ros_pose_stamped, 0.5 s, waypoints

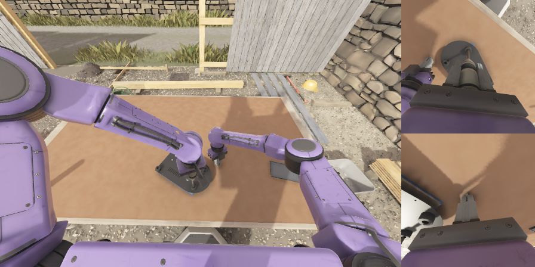R 499 -89 15, -18 -10 -98, 52 -86 -1, 2. L 354 41 185, -1 0 -100, -34 94 0, 34. Base. Camera 127 2 728, 64 1 -77, 2 -100 0
right_pose: {position: {x: 0.4994, y: -0.0887, z: 0.0147}, orientation: {x: 0.958, y: 0.268, z: -0.102, w: 0.025}}
right_gripper: {position: 0.0018}
left_pose: {position: {x: 0.3541, y: 0.0405, z: 0.1846}, orientation: {x: 0.175, y: -0.985, z: 0.001, w: 0.004}}
left_gripper: {position: 0.0342}
base: {forward: 0.0000, left: 0.0000, turn_left: 0.000}

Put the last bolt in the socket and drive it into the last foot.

right_pose: {position: {x: 0.4993, y: -0.0886, z: 0.0145}, orientation: {x: 0.958, y: 0.268, z: -0.101, w: 0.025}}
right_gripper: {position: 0.0000}
left_pose: {position: {x: 0.3535, y: 0.0404, z: 0.1855}, orientation: {x: 0.174, y: -0.985, z: 0.002, w: 0.003}}
left_gripper: {position: 0.0099}
base: {forward: -0.0001, left: 0.0000, turn_left: 0.000}
